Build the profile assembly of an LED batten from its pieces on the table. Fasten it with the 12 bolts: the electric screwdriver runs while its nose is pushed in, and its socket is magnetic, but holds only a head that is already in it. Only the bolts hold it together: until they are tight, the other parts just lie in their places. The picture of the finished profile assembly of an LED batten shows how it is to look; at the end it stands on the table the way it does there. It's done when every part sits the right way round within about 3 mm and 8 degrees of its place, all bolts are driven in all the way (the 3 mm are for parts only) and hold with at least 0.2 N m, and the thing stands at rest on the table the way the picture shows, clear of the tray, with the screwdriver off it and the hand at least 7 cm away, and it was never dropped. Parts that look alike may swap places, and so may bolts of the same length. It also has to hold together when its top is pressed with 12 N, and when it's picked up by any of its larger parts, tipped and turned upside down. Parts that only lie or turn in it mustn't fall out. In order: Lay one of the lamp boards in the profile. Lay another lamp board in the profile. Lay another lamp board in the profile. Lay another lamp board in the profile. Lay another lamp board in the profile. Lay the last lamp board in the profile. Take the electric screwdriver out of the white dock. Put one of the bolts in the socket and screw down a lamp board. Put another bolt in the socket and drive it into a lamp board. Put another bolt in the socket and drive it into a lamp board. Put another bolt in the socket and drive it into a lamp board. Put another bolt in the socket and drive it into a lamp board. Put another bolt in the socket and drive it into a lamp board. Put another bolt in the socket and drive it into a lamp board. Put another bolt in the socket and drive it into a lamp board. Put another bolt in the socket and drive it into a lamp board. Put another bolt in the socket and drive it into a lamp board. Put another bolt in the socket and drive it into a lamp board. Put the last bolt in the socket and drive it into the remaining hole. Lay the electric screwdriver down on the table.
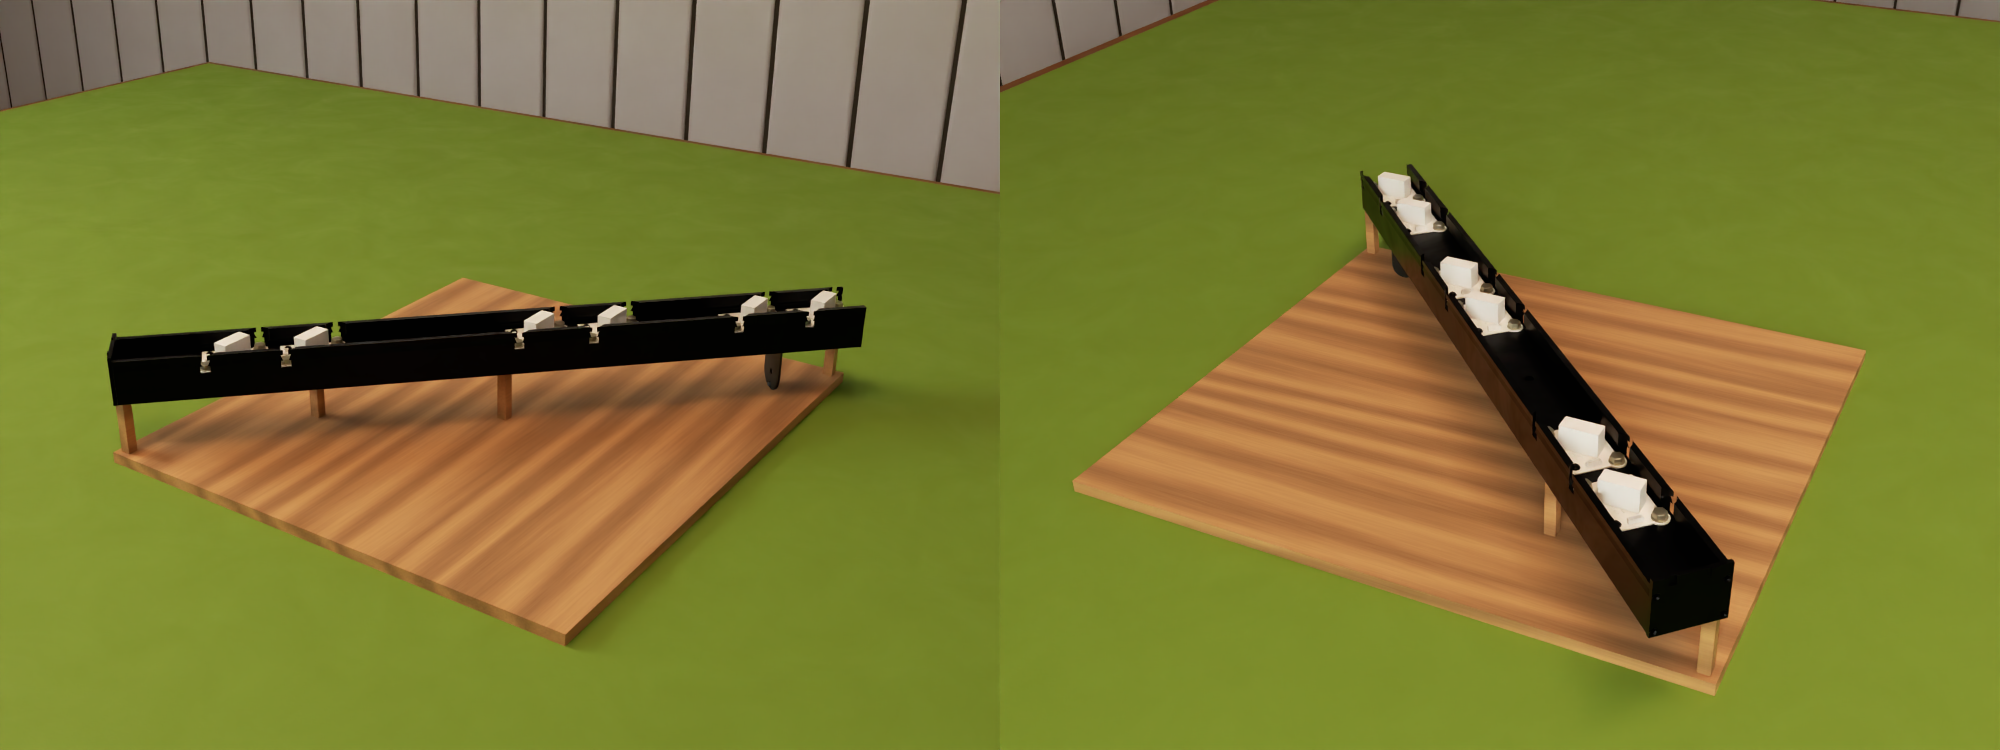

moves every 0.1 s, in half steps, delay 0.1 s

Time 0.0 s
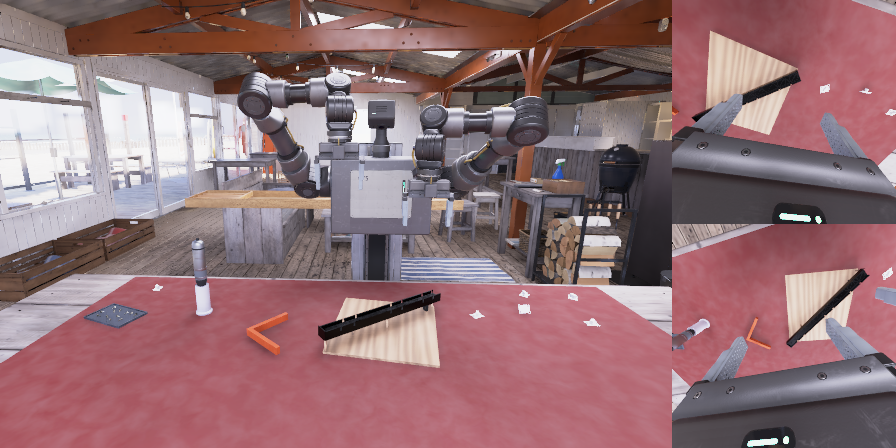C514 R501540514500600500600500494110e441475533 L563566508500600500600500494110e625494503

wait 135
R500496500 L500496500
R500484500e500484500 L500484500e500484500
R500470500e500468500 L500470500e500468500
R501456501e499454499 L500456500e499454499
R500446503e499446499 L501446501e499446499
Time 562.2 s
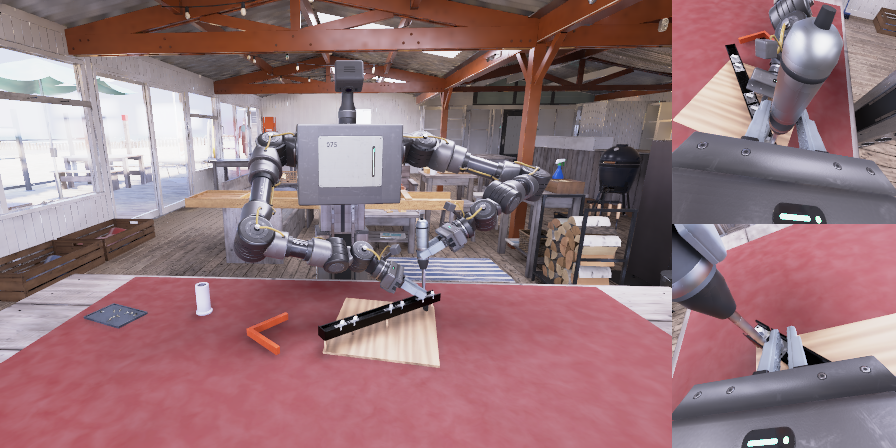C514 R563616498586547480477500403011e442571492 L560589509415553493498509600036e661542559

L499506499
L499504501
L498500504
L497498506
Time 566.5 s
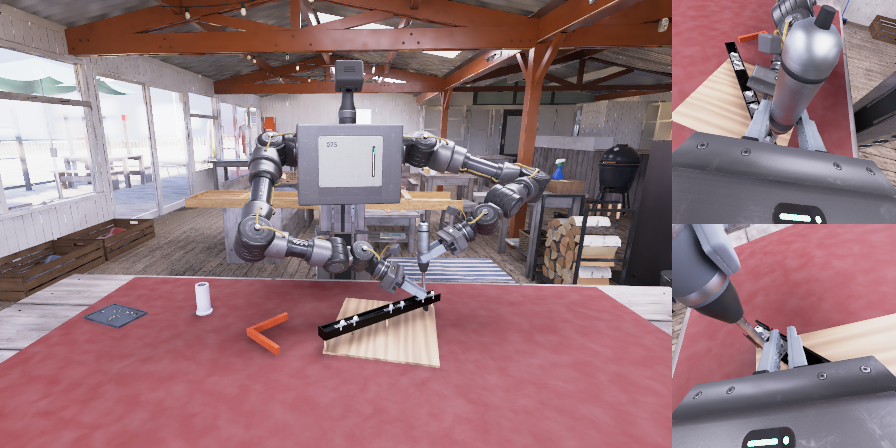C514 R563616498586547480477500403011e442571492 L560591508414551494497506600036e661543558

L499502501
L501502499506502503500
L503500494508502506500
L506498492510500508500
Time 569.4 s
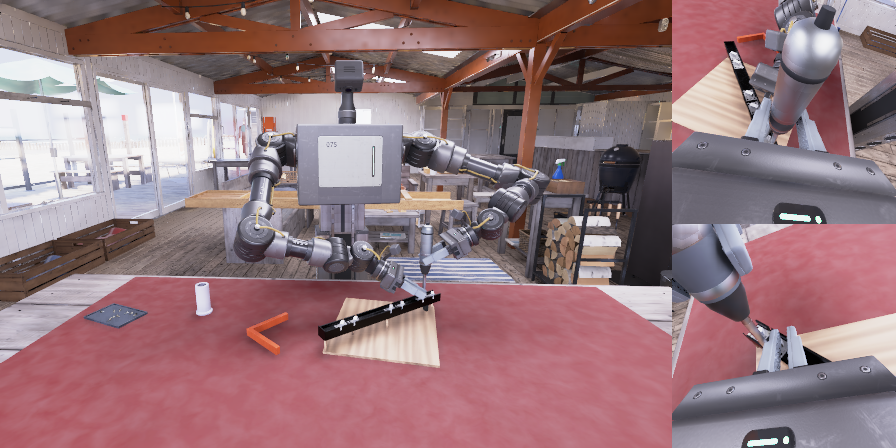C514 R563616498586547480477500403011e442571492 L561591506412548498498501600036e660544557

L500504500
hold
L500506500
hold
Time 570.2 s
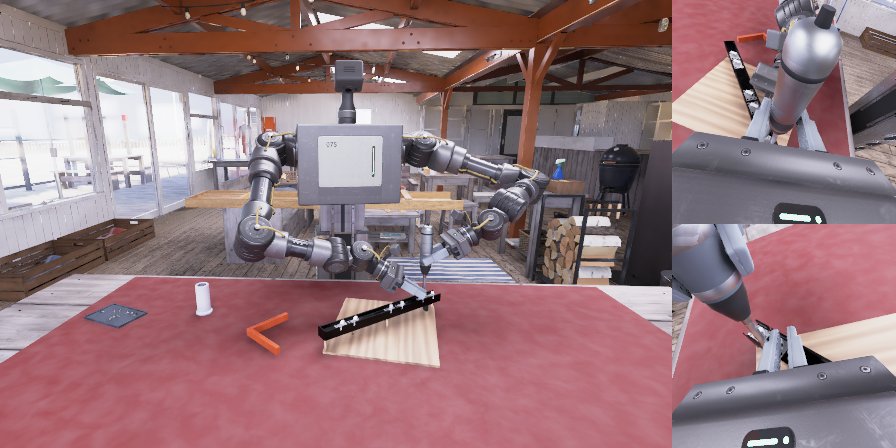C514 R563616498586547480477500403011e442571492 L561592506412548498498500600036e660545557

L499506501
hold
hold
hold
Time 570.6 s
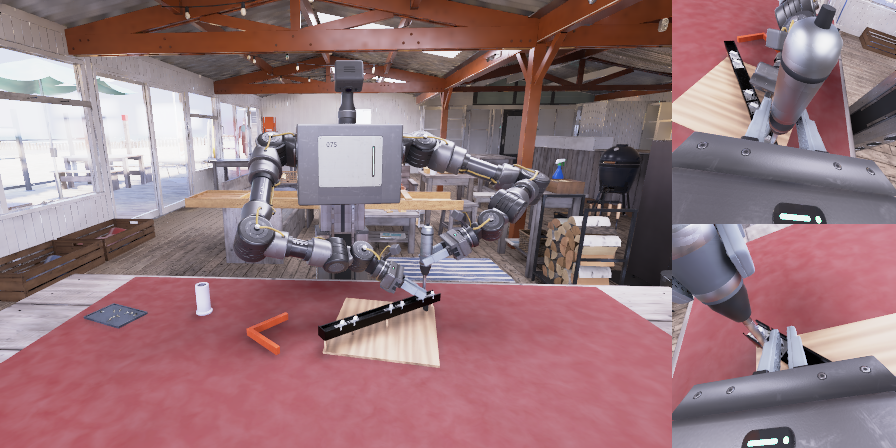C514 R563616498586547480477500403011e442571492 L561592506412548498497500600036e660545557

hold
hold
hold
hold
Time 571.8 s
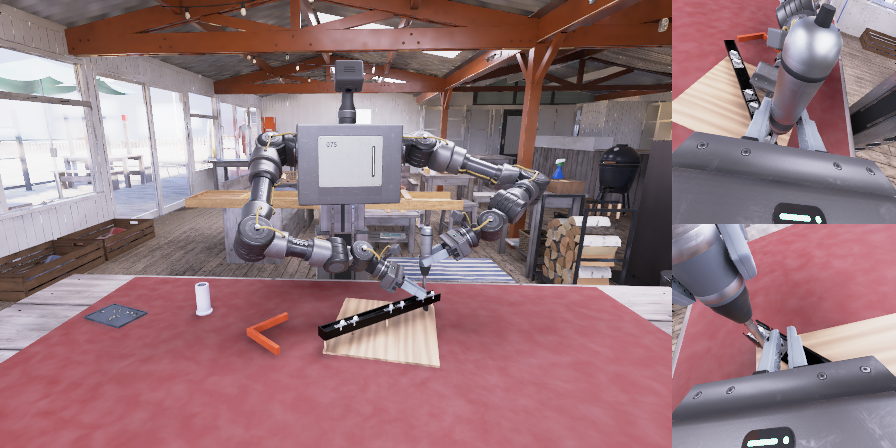C514 R563616498586547480477500403011e442571492 L561592506412548497497500600036e660545557

hold
hold
hold
L500500500
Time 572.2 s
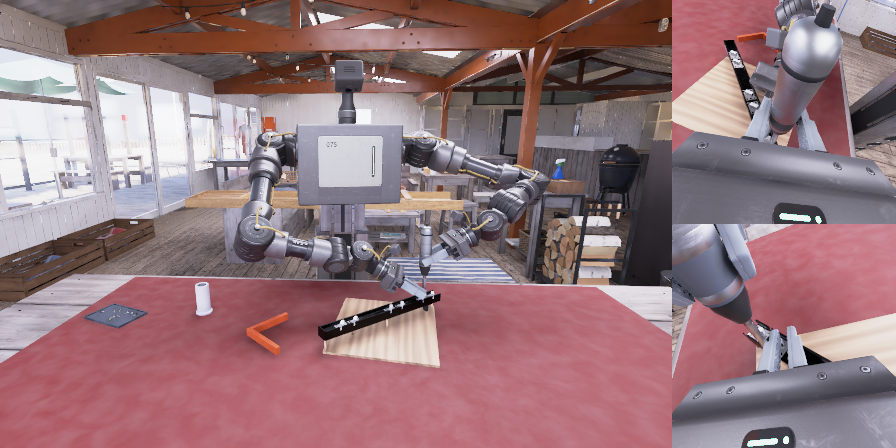C514 R563616498586547480477500403011e442571492 L561592506412548498497500600036e660545557

L500496500
L500494500
L500494500500500500500
L500498500
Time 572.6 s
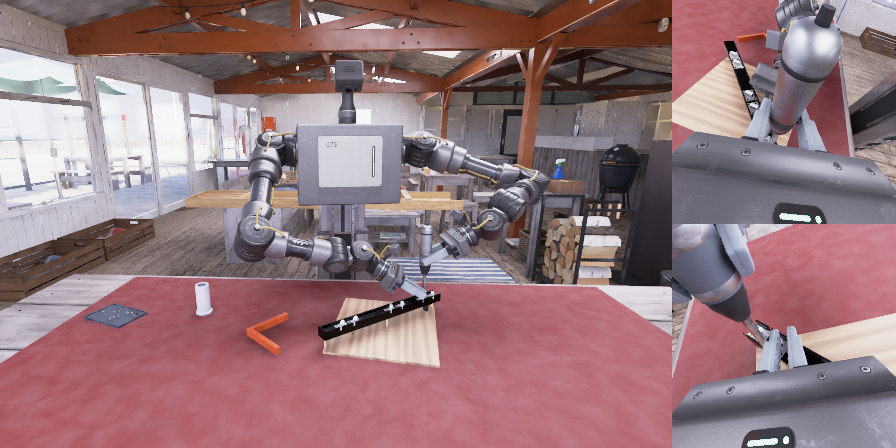C514 R563616498586547480477500403011e442571492 L561592506412548498497500600036e660545557

L500502500
L500504500
L500508500
hold
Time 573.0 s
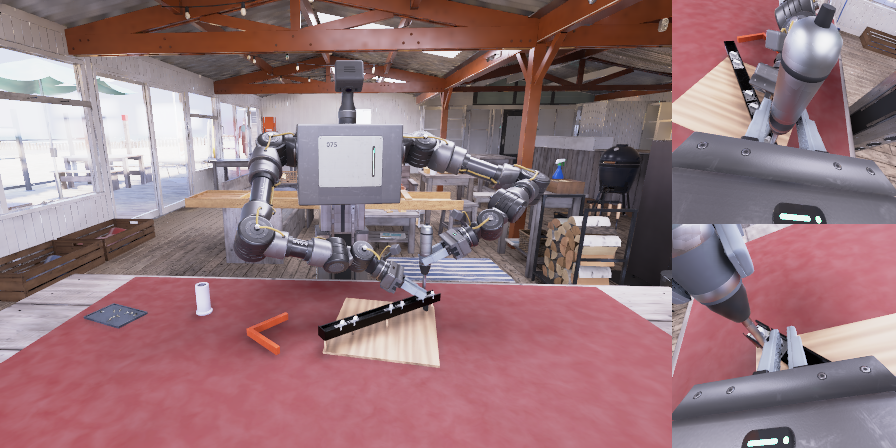C514 R563616498586547480477500403011e442571492 L561592506412548498497500600036e660545557

hold
hold
hold
hold
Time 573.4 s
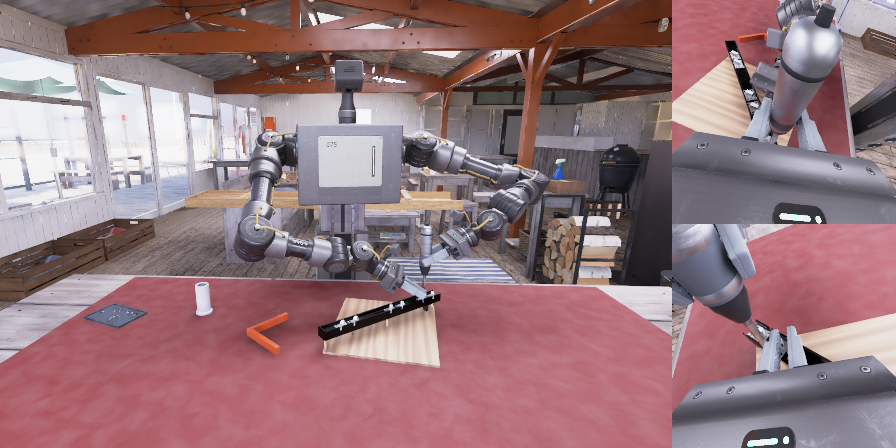C514 R563616498586547480477500403011e442571492 L561592506412548497497500600036e660545557

hold
L499500499
L499492499
L500484500
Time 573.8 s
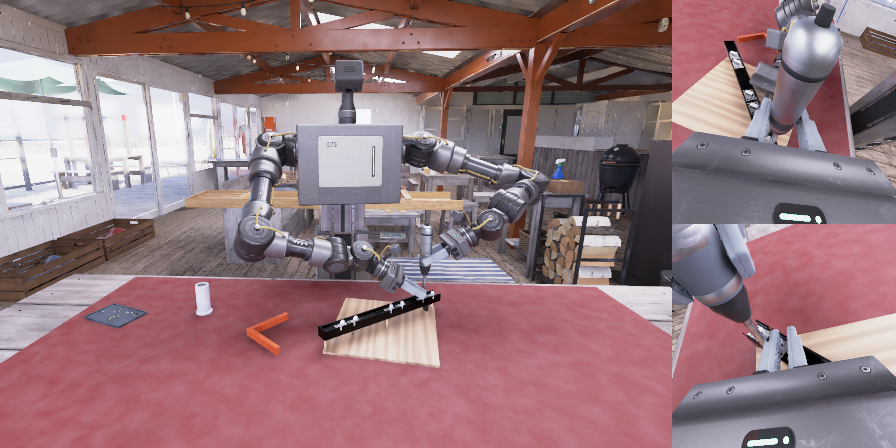C514 R563616498586547480477500403011e442571492 L561592506412548498497500600036e660545557

L500478500
L500478500
hold
hold
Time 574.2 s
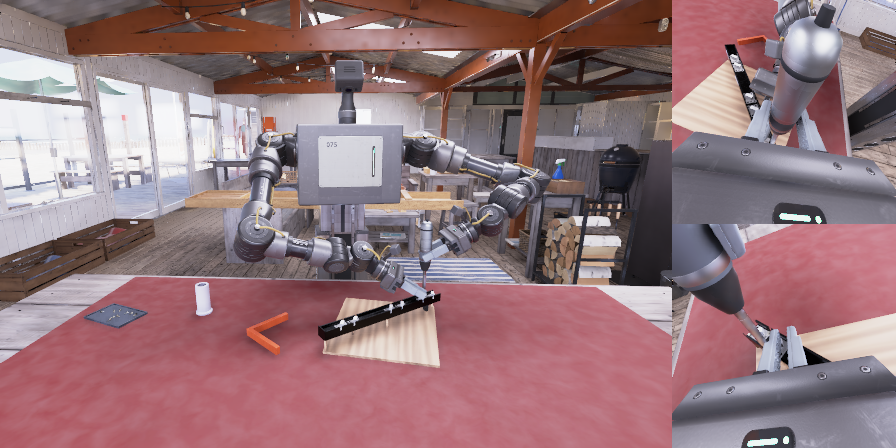C514 R563616498586547480477500403011e442571492 L561588506412548498497500600036e660543557

hold
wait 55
R497508500
R490494501
R479474503
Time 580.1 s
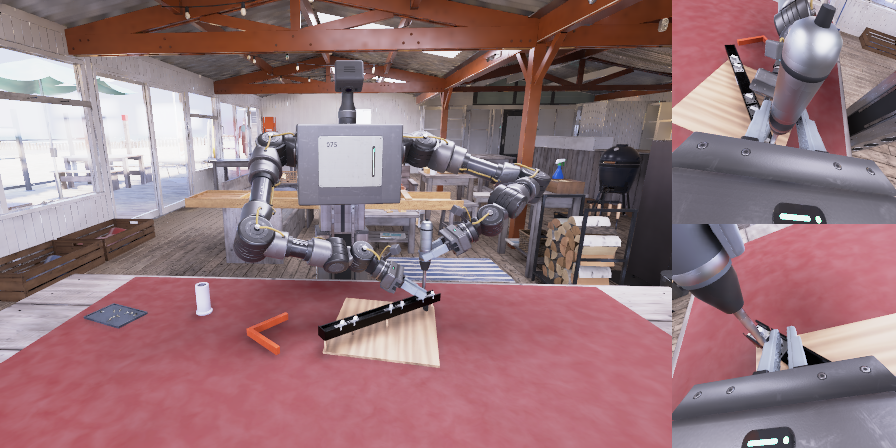C514 R562616498585548480477500403011e442571492 L561588506412548498497500600036e660544557

R456456502507504502500
R431450498514510504500
R410470493527516506500
R397490485535520506500
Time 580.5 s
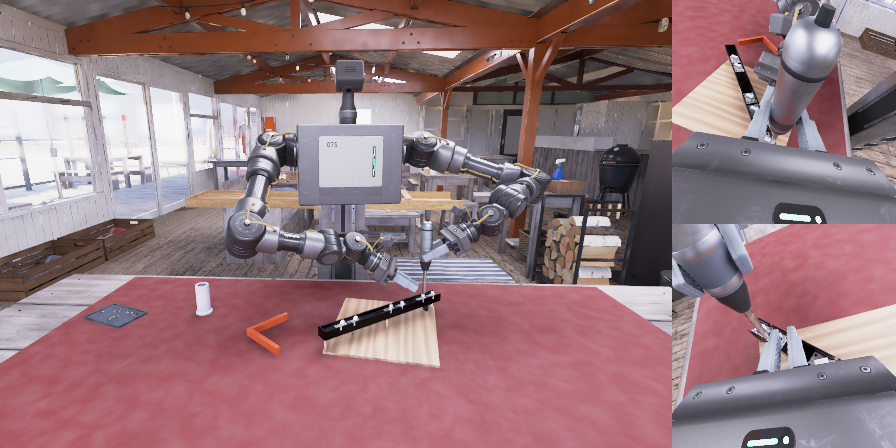C514 R553608498584550479473506404011e431565489 L561588506412548498498500600036e660543557

R389506479541524506500e407456495
R388508477541526506500
R386510479541526506500
R388510480539526508500
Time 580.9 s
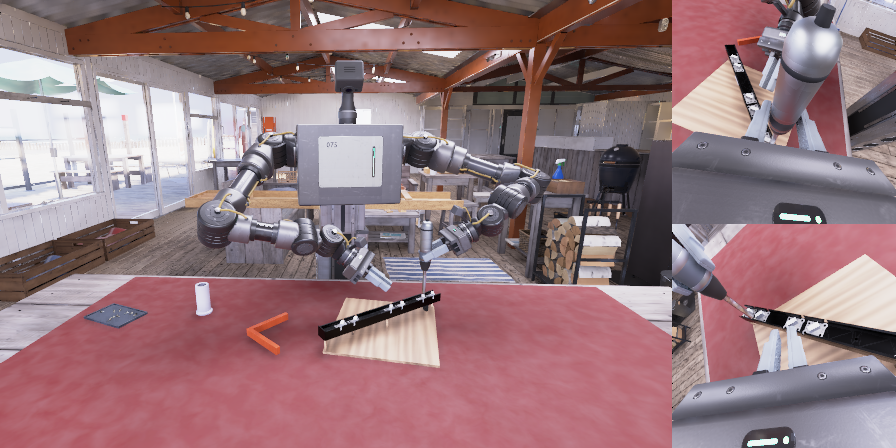C514 R531608494578559481457529415011e412557490 L561589506412548498497500600036e660544557

R386510479538528509500
R388510480538530509500e420444519
R389510482538530509500
R389510479538532509500
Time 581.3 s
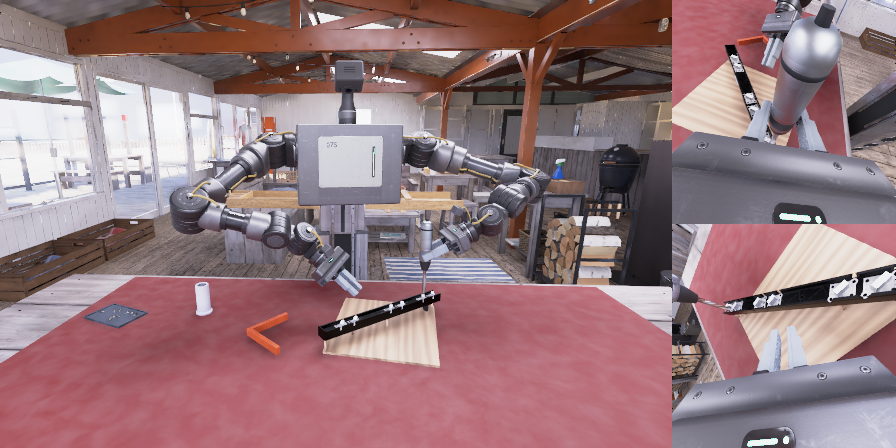C514 R509610491571568482440546435011e395546494 L561588506412548498497500600036e660543557

R388510480535532509500
R388508480532532509497
R388508480532534509500
R388508480533534510500e441454540
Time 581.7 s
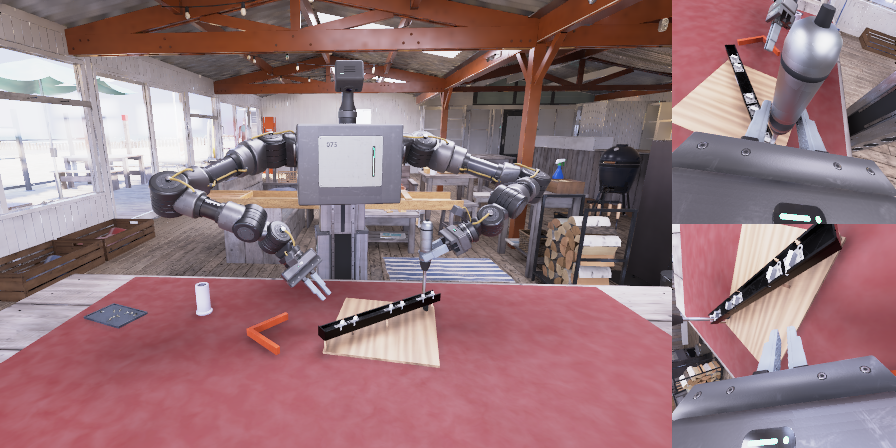C514 R486612487564576484425555463005e380538502 L561588506412548498497500600036e660543557

R389510482531534510504
R389510482529536511500
R387508486528538510500
R389508490528538510500
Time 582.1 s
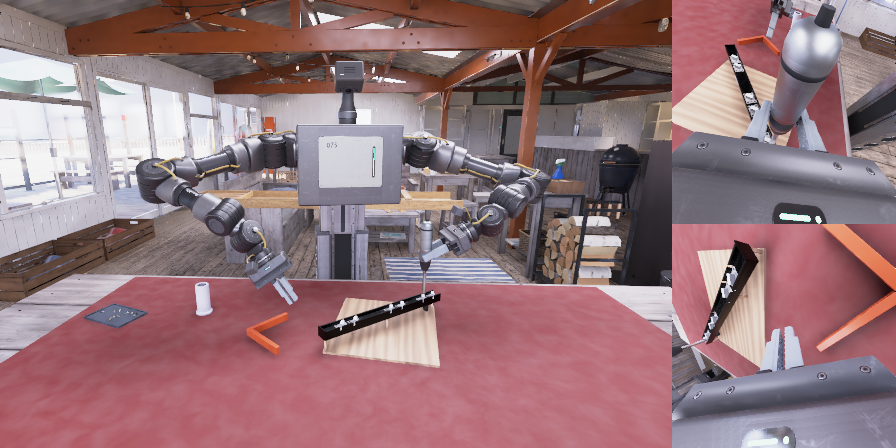C514 R464614483555582487416555494008e370531512 L561588506412548498498500600036e660544557

R386508496528538510500e461468549
R387508500526538511500 Le499504501
R385508504525540513500
R386510511524540511500
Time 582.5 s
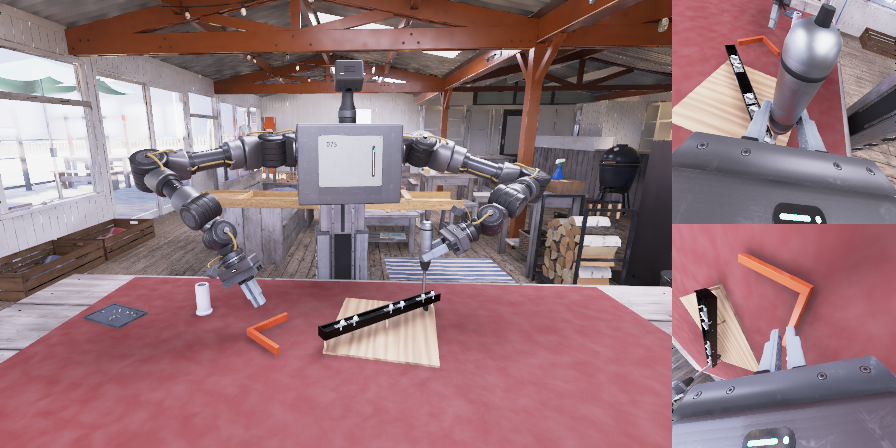C514 R441615483546588489416547527008e362526522 L561589506412548498498500600036e660544557

R386508514522542512500
R387508518522540512500
R386506517519542512500
R387506516519542512500
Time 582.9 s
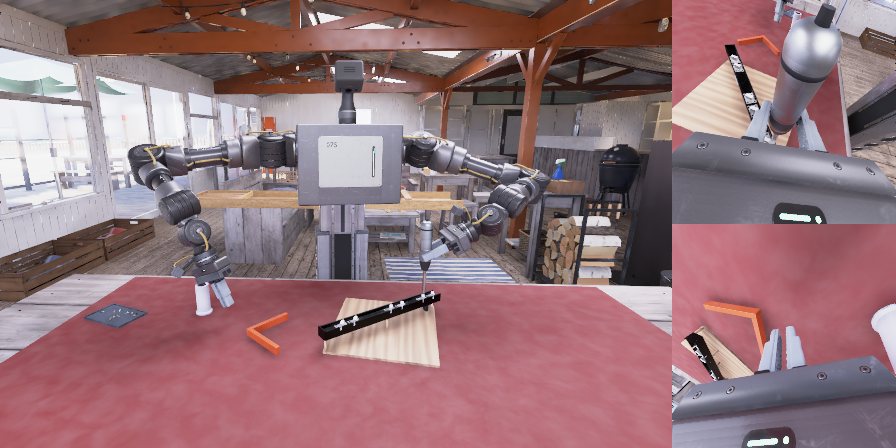C514 R419617486536593491425534556008e357523534 L561588506412548498497500600036e660544557

R386508517518542514500
R389508517518542514497
R386508517515544513500
R389508517515542513500
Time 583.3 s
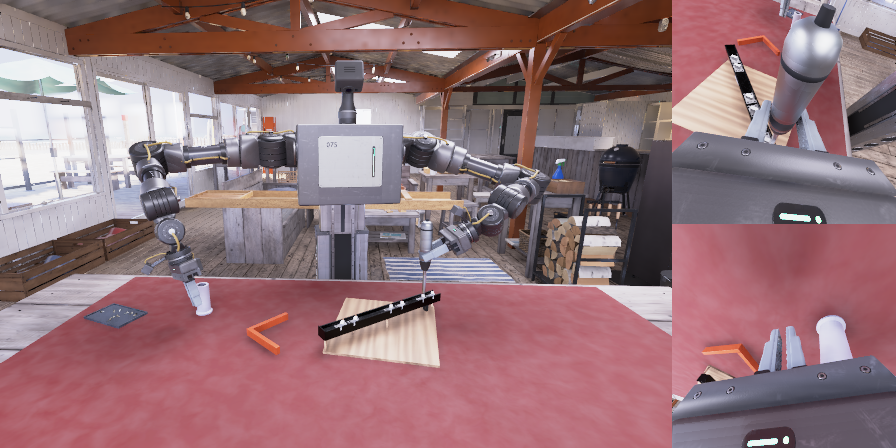C514 R393618489524597494446519582001e354521542 L561588506412548498497500600036e660544557

R387508518513544515508
R389506514512544513500
R387504516511544515500
R385504516511544515500
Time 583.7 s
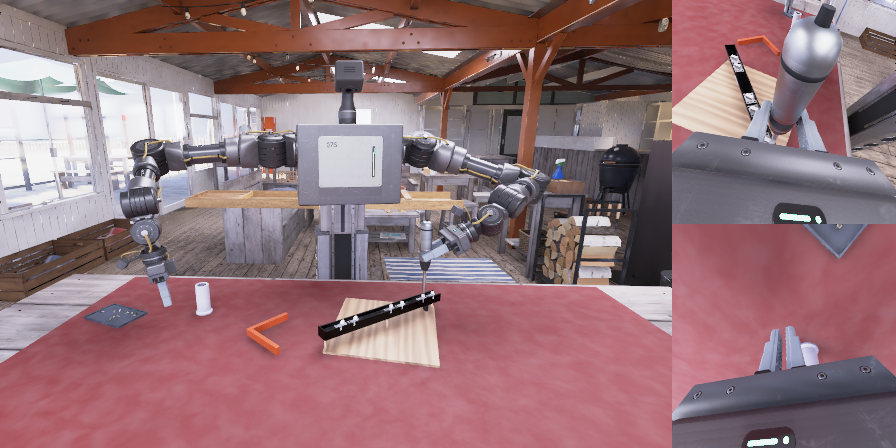C514 R373620492516599496469508595008e352520547 L561588506412548498497500600036e660544557

R387504516508544515500
R390506516506544516500
R400508515505540514500
R414512513504534513500
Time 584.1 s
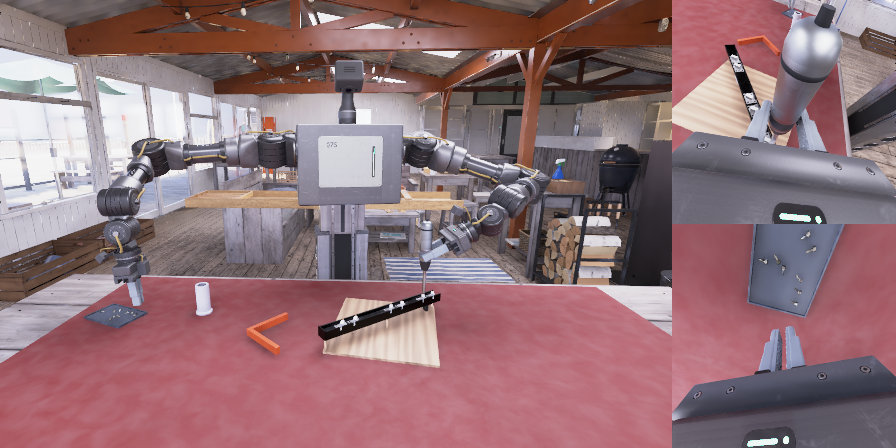C514 R351621496505600499498501600008e352520549 L561588506412548498497500600036e660544557

R444522507502522509500
R474530502
R493524501
R497510500
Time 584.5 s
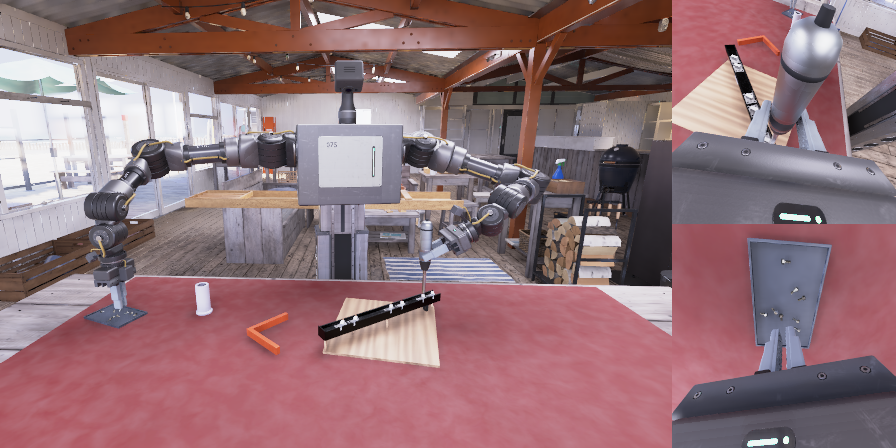C514 R341625497501600500512500599008e352521546 L561588506412548498497500600036e660544557

R500502500
hold
hold
hold
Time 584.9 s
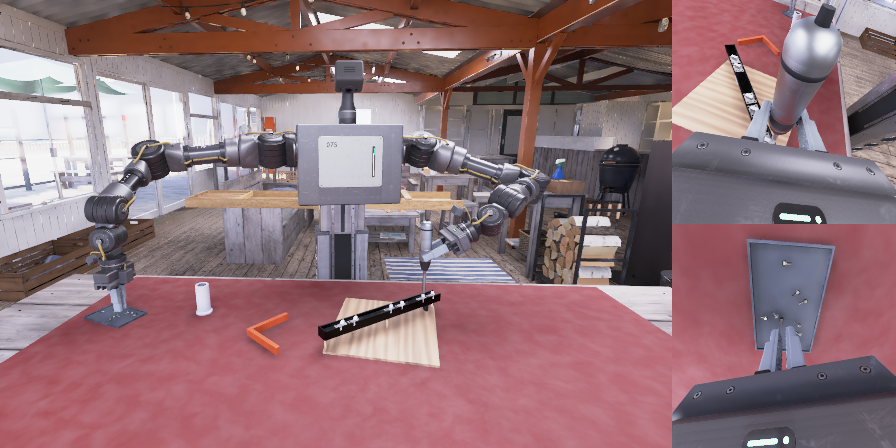C514 R341626497500600500511500599008e352521546 L561588506412548498497500600036e660544557

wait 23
R501502501
R501504501500498500500
R501508501500496500500
R500510500500496500500
R500510500500496500500
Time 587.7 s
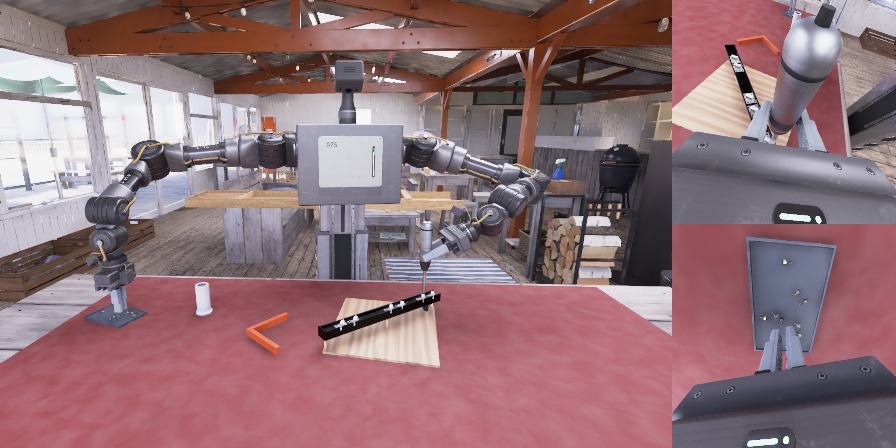C514 R341627497500600500509500600008e353522546 L561588506412548498497500600036e660544557

R501510499500494500500
R503510500
R500508500
R499508501
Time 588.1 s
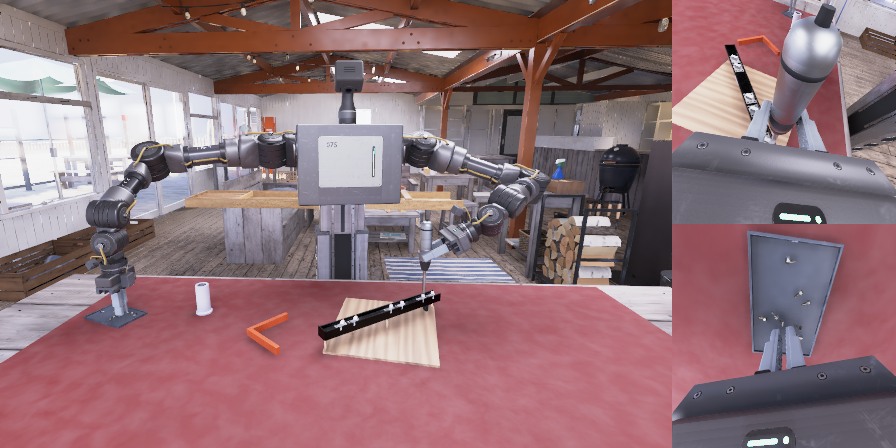C514 R342629497500600500507500600008e353523545 L561589506412548498497500600036e660544557

R500508500
R500508500
R500506500
hold
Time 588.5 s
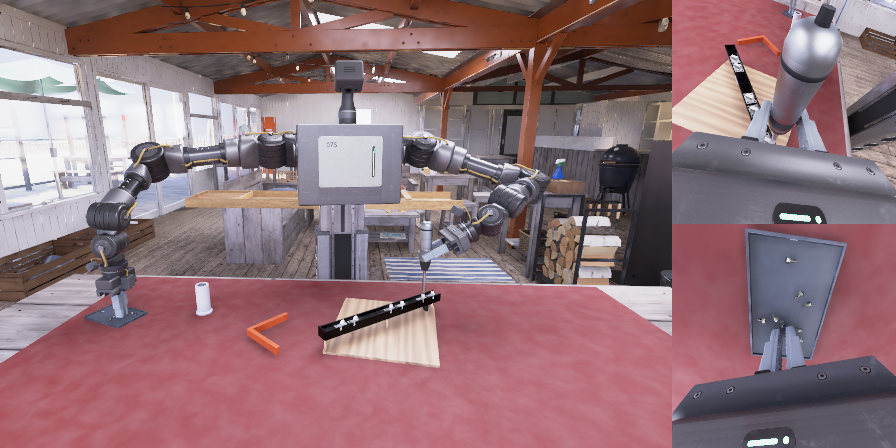C514 R341631497500600500507500600008e353523544 L561588506412548498497500600036e660544557

R500504500
R500504500
R500504500
R501504501
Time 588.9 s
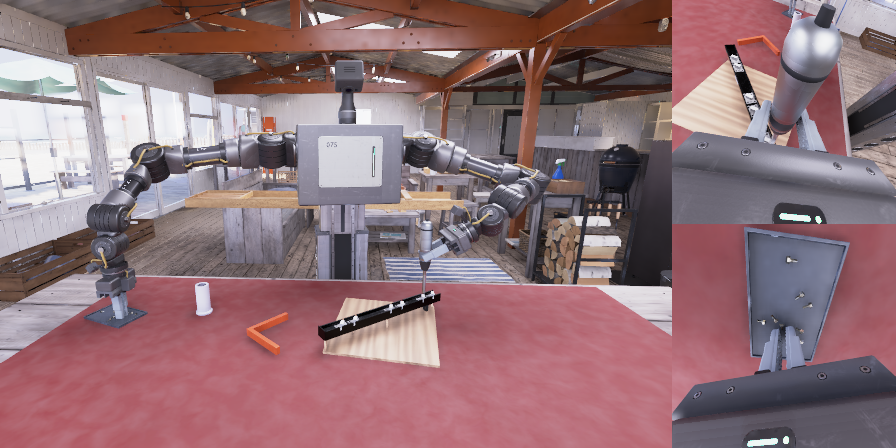C514 R342632497500600500507500600008e353524544 L561588506412548498497500600036e660544557

hold
R499504501
R499500501
hold
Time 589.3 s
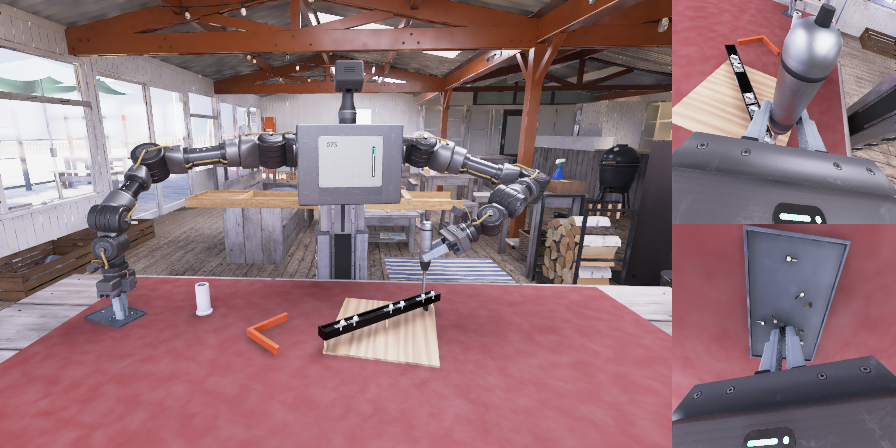C514 R342632497500600500507500600008e353524543 L561588506412548498497500600036e660544557

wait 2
R500500500
hold
R500500500500500500492
hold
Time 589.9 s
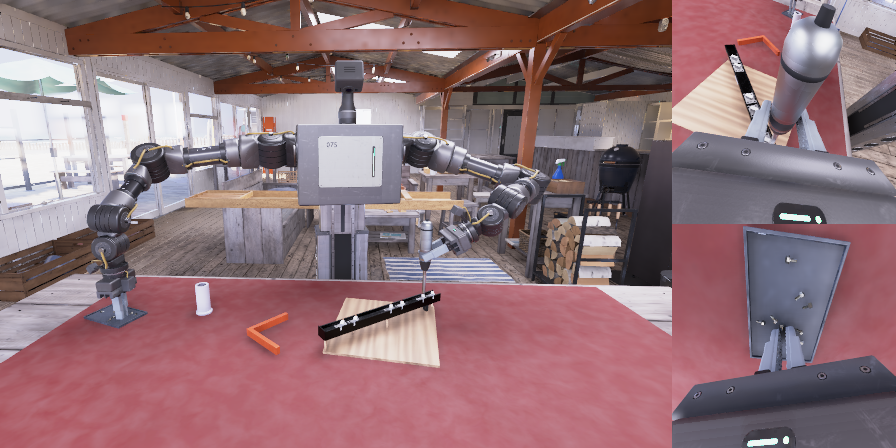C514 R342632497500600500507500600008e353524544 L561589506412548498497500600036e660544557

hold
hold
hold
hold
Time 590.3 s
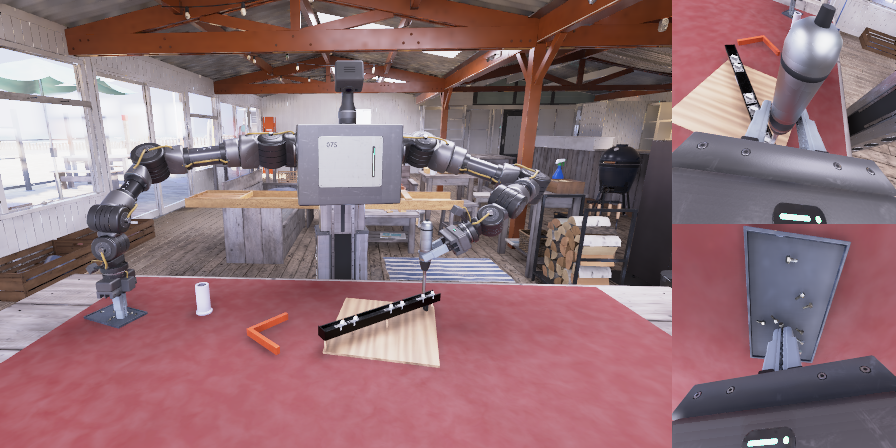C514 R342632497500600500507500600002e353524543 L561589506412548498497500600036e660544557

hold
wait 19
R503498503500496500500 L500494500
R511492506499490496500 L500488500
R524484511498482491500 L500478500
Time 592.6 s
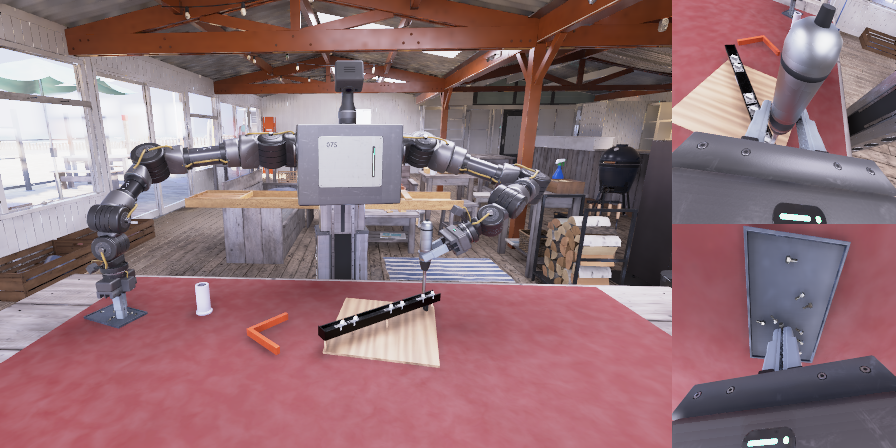C514 R342632497500600500505500600002e353523544 L561588506412548498497500600036e660544557

R536476519495472488500 L500472503
R548468526494462484500 L491466502
R562460533490452480500 L477464505
R570454536486444475500 L459468505
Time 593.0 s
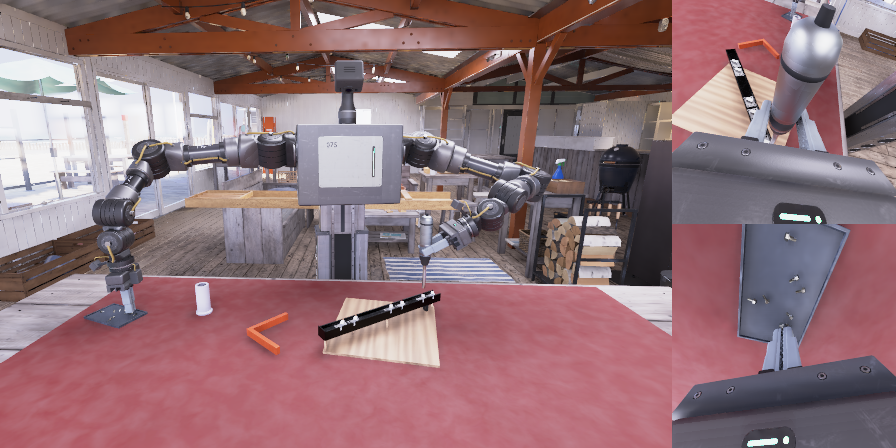C514 R350627501509600498484504599002e351519553 L560583506412548498497500600036e661542556

R575450538483440475500 L440480508
R575448538480440475500 L429488508
R577448541479442476500 L426492508
R579446539476442476500 L427492509
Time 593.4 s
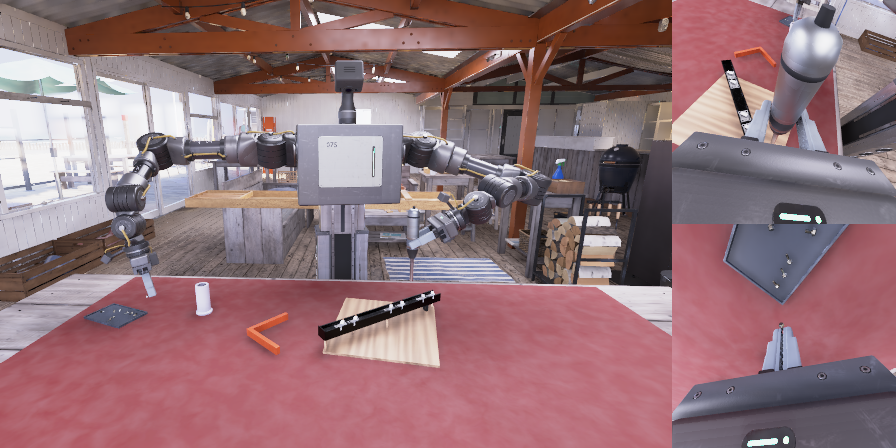C514 R364617508527596493448521583002e350513566 L547579507412548498498500600036e656547548

R577446538473442476500e500482562 L426492510
R577446538469442477500 L425492509
R576448539467446479500 L426492508
R577452538466448480500 L429492508
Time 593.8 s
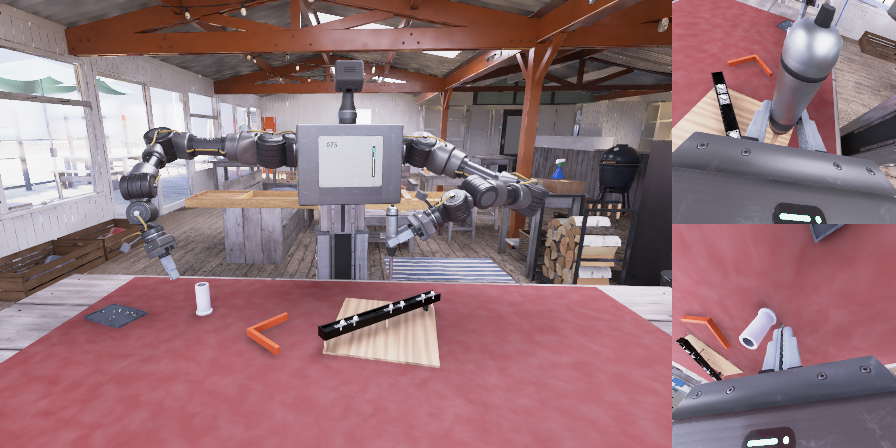C514 R382605517546588488424546546002e350509578 L531578509412548498497500600036e647554537

R579458534463448480500 L427492509
R582468528460450480500e507496537 L426492510
R582480522457452479500 L425494509
R584492515456454481500 L425494509e434516441
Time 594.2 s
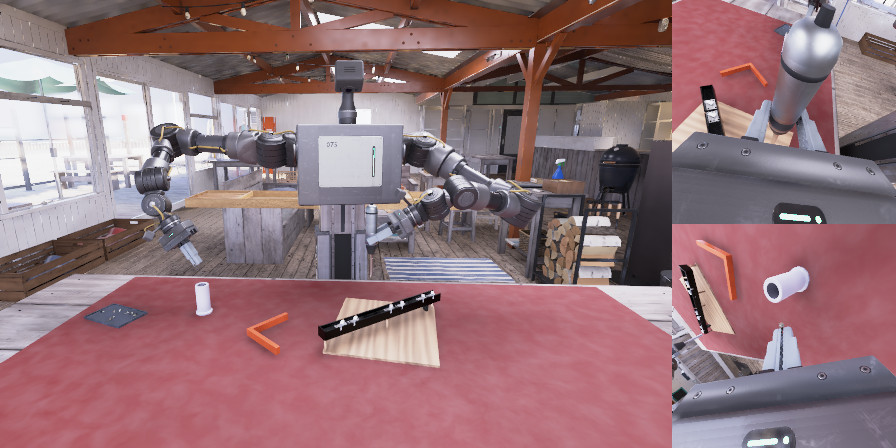C514 R396599522560579485421561510002e351508586 L518577511412548498498500600036e635559526

R584502510454454482500 L425494509
R588512502451458482500 L427490509
R589522497450460483500 L427490509
R589528495448462485500 L427492509
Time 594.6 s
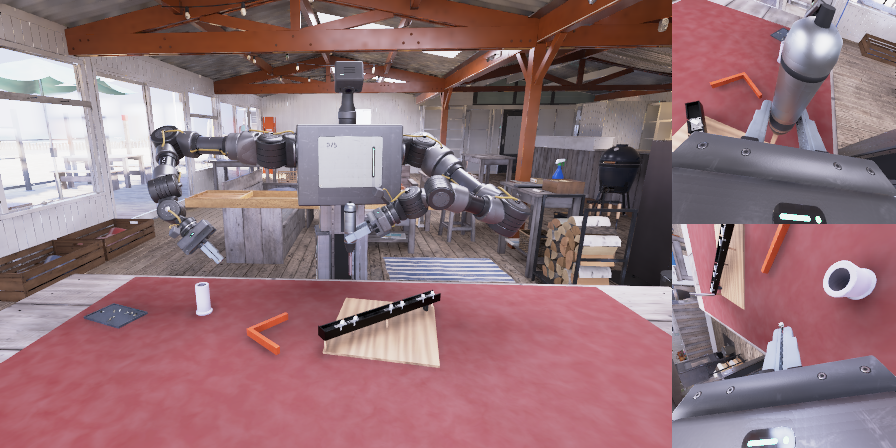C514 R413600523574565482433566465002e351512582 L502576513412548498497500600036e620562515

R588528493446464485500 L426494508
R590528492444468486500e496532401 L426492508
R591530493443470484500 L426492508
R591530493441472486500 L426492508
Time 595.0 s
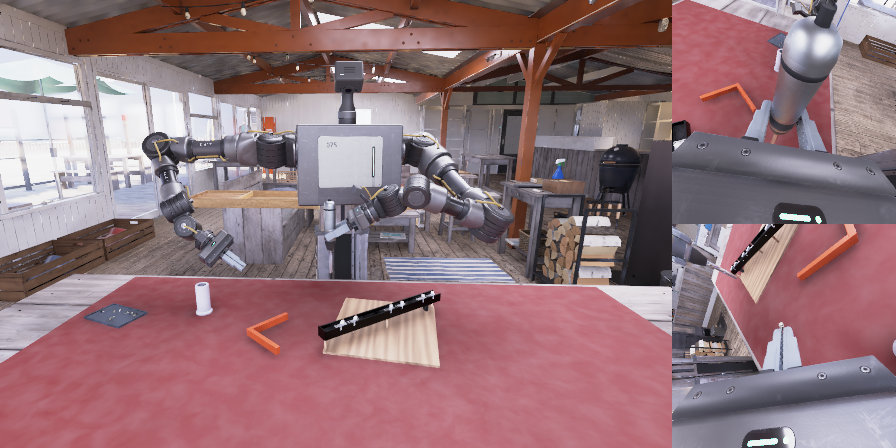C514 R431605522584550480452551429002e350518563 L487575514412548498498500600036e604564508

R590532492440474487500e521574392 L427494506
R590532492440478487500e527590411 L430494509
R591530493438480486500 L434494511500500500500
R590522492445486487500 L444496510
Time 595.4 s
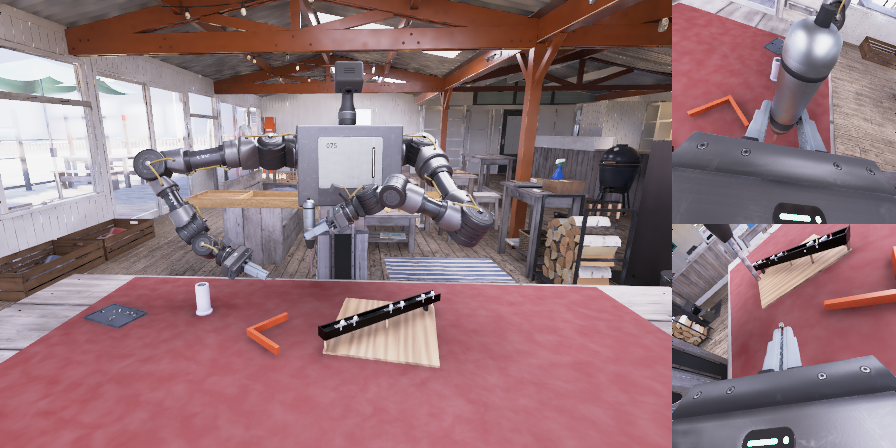C514 R449611520592533478471520407002e355535544 L473574516412548498498500600036e588564503

R584518489464492493500 L460512507
R573510488483496496500 L477522505
R559504490 L493524501
R538500495 L500516500
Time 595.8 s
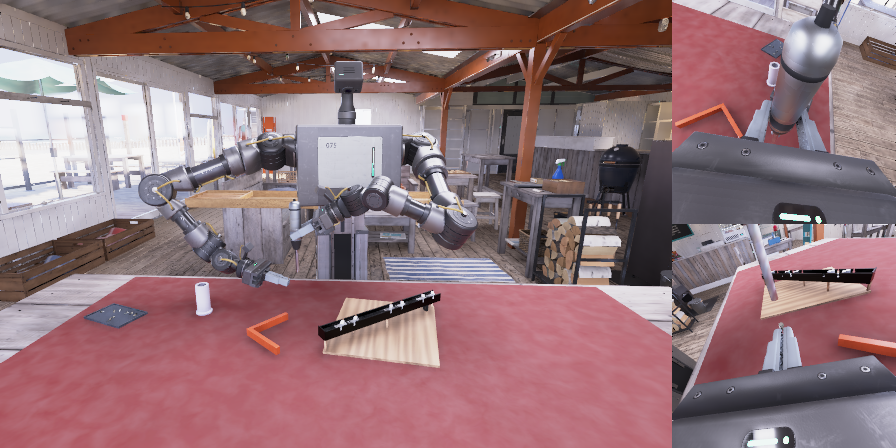C514 R465614518595523478477500403002e361547535 L465577517412548498498500600036e582568505

R517500498 L501508501
R504498499
hold
hold
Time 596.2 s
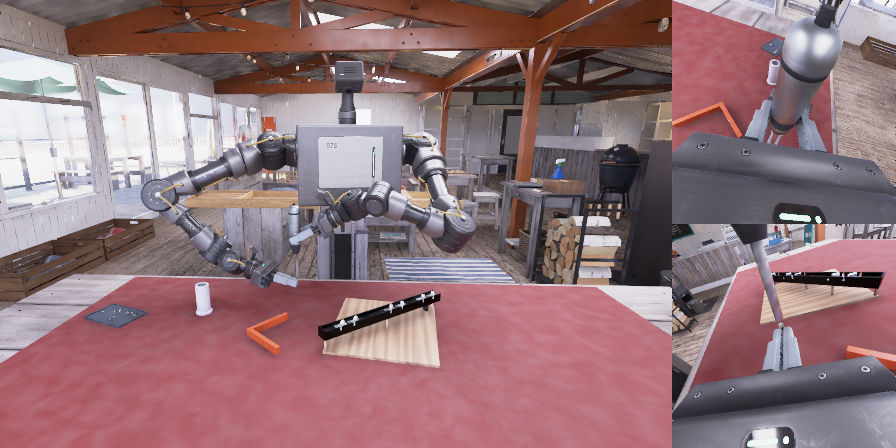C514 R468614517595523478477500403002e362548534 L465579517412548498497500600036e583569506

hold
hold
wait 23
R500500500500500500509
R501498501
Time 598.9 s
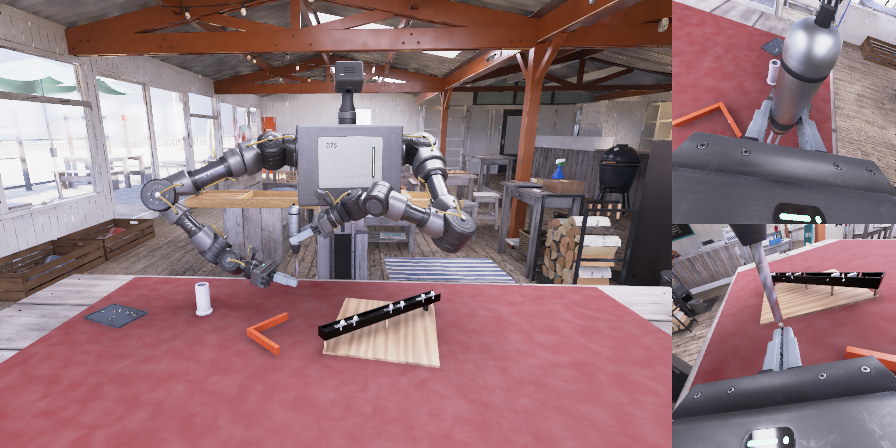C514 R468614517595523478477500403002e362548534 L465579517412548498497500600036e583569505

R501496501
R501494501500500500509
R501492501
R501492501500500500509
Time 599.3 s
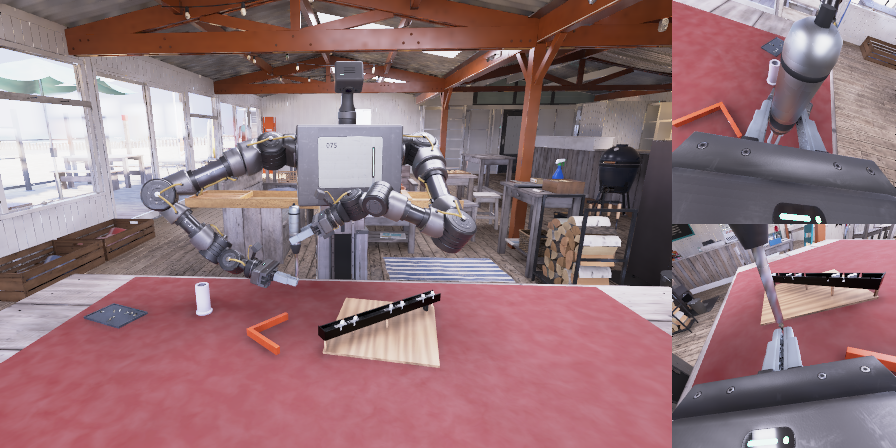C514 R468613517595523478477500403002e362548535 L465579517412548498497500600036e583569505

R501494501
R500494500
hold
R500494500
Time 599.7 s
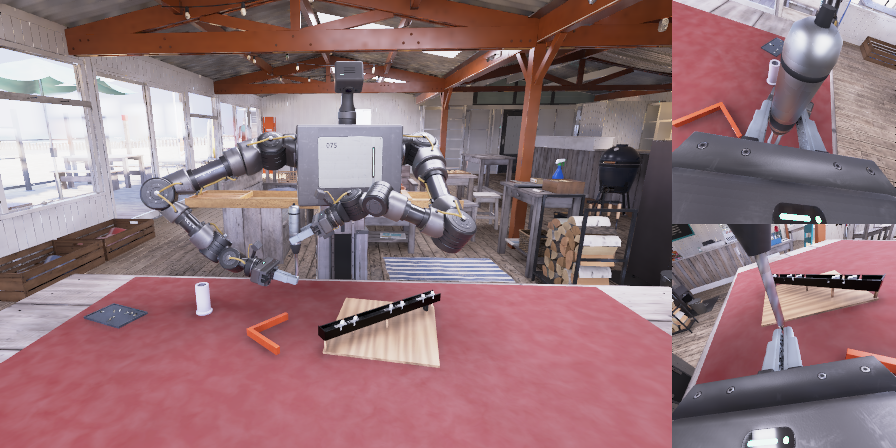C514 R468612517595523478477500403003e361547535 L465579517412548498497500600036e583569505

R503494500
R503492500500500500509
hold
R500494500
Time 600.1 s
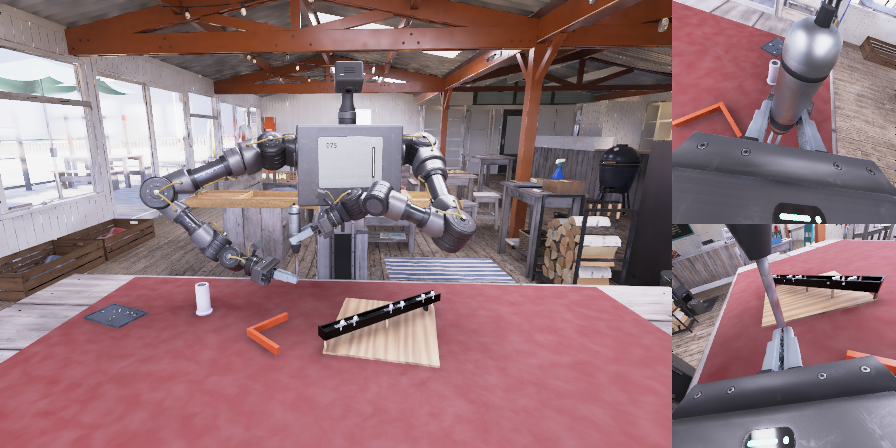C514 R469611517595524478477500403003e361546535 L465579517412548498498500600036e583569505

R500494500499500499500
R500492500
R500492500
R500492500
